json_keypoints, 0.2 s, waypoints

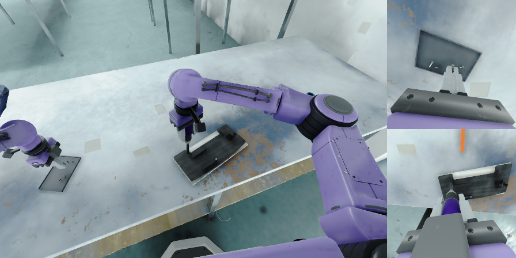R 484 -37 179, 1 0 -100, 50 -87 0, 37. L 503 467 38, -1 -4 -100, 100 -5 0, 2. Base. Camera 125 -10 660, 61 -8 -78, -14 -99 0
{"right": {"points": [483.7, -37.3, 298.7, 470.2, -12.4, 178.7, 498.4, -61.6, 178.7]}, "left": {"points": [503.9, 471.7, 158.0, 514.4, 466.4, 38.1, 492.1, 467.6, 38.2]}, "base": [0.0, 0.0, 0.000]}

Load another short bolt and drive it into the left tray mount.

{"right": {"points": [483.3, -37.4, 299.8, 478.9, -27.9, 179.8, 489.2, -45.9, 179.8]}, "left": {"points": [503.2, 471.7, 161.3, 515.4, 466.4, 41.4, 490.0, 467.5, 41.5]}}
